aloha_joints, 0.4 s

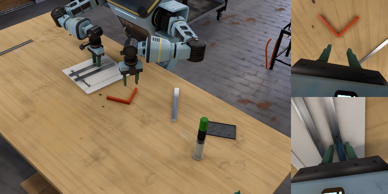R joints 99 27 -88 126 70 -95 104, 350 -71 783, 0 0 -100, -11 -99 0, 38. L joints 128 66 -93 115 -86 92 -71, 457 330 911, 0 0 -100, -86 50 0, 50. Torso joints 358. Base. Camera 1495 1372 2036, -57 -52 -64, -69 73 3
[2.231, 1.150, -1.628, 2.011, -1.499, 1.600, -1.238, 0.45, 1.728, 0.478, -1.535, 2.200, 1.213, -1.656, 1.811, 0.34, 0.358, 0.000, 0.000, 0.000]

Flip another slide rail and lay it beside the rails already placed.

[2.231, 1.150, -1.628, 2.011, -1.499, 1.600, -1.238, 0.45, 1.737, 0.478, -1.523, 2.207, 1.230, -1.666, 1.817, 0.35, 0.358, 0.000, 0.000, 0.000]
